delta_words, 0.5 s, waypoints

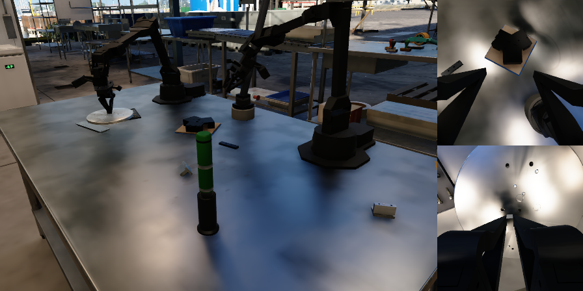R -438 358 1191, 0 100 1, 15 2 -99, 8. L 27 279 1194, -55 83 -8, -15 0 99, 66. Camera 438, -1 40 92, 100 3 0

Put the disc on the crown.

R right 164 up 9 near 34 ccw 32 close 8 L right 0 tipaway 0
